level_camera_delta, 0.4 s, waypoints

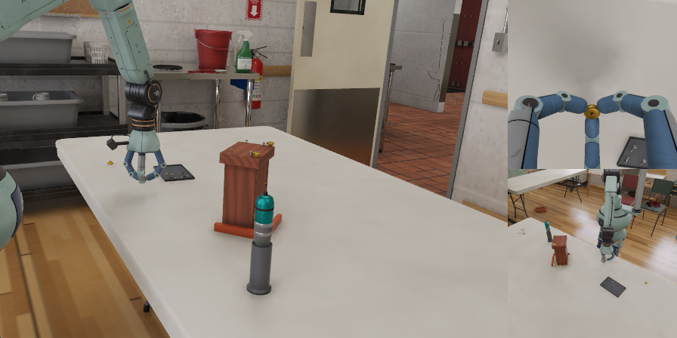R -283 452 1294, -1 100 -1, -10 1 100, 15, tips 0 -16 132, 13 7 132, -13 7 132. Base. Camera 494, 2 29 96, 100 -6 0

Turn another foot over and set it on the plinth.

R554447452499550501485t500503498i496498497m503498498 B500500500
